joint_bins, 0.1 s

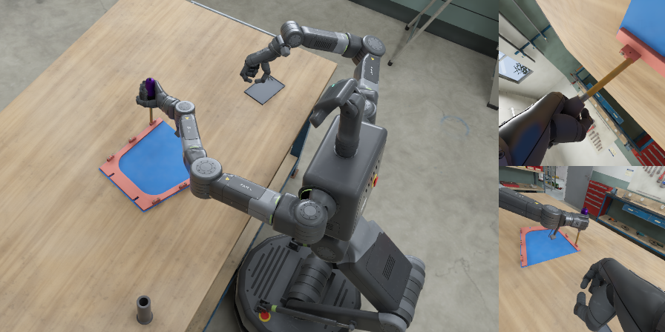R joints 86 80 -62 115 101 -63 21, 451 -277 192, -13 33 -94, 94 35 0, 0, tips 17 36 106, 19 58 108, 7 44 74, -10 40 66, -21 39 60. L joints 92 2 -98 54 1 -38 2, 793 -32 157, 91 39 -9, -38 91 15, 0, tips 36 -63 103, 20 -35 71, 5 -34 71, -9 -30 67, -21 -29 65. Torso joints 191. Base. Camera 2 1078 1631, 17 -57 -80, -89 -43 12

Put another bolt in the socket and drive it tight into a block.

128 128 128 128 128 128 128 1 128 128 128 128 128 128 128 128 128 128 128 128 128 128 128 128 128 128 128 128 128 128 0 128 128 128 128 128 128 128 128 128 128 128 128 128 128 128 128 128 128 128
